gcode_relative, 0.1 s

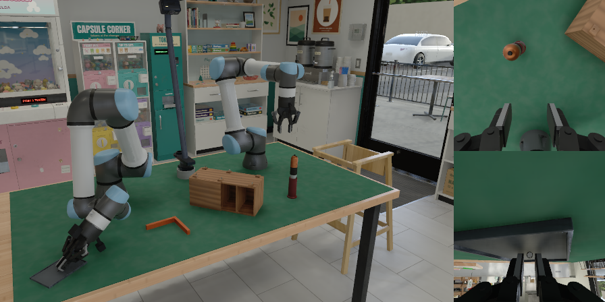R 536 -686 28, 18 -75 -64, 97 24 0, 13. L 431 319 331, 0 -1 -100, -34 -94 0, 40. Camera 1676 -737 758, -81 48 -32, 51 86 0

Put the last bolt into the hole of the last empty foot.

T1 G91 G1 X0.0 Y0.0 Z0.0 A0.0 B0.0 C0.0 S9.7
